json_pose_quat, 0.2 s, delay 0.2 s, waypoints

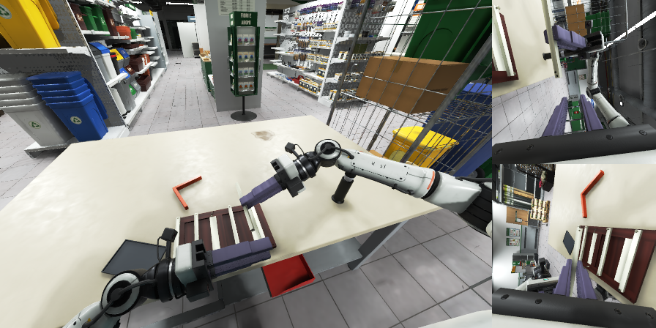R 445 -109 157, 0 87 -50, 0 -50 -87, 12. L 301 -107 174, 0 -100 0, 0 0 100, 30. Base. Head -16 38. Camera 152 -24 534, 76 -22 -61, -28 -96 0
{"right": {"position": [0.445, -0.109, 0.157], "rotation": [0.501, -0.865, 0.000, -0.002], "gripper": 0.012}, "left": {"position": [0.301, -0.107, 0.174], "rotation": [0.707, 0.708, 0.000, 0.001], "gripper": 0.030}, "base": [0.000, 0.000, 0.000], "head": [-0.279, 0.662]}

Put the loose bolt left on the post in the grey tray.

{"right": {"position": [0.447, -0.108, 0.173], "rotation": [0.626, -0.780, 0.000, -0.003], "gripper": 0.000}, "left": {"position": [0.299, -0.184, 0.174], "rotation": [0.692, 0.722, -0.001, 0.000]}, "head": [-0.269, 0.662]}
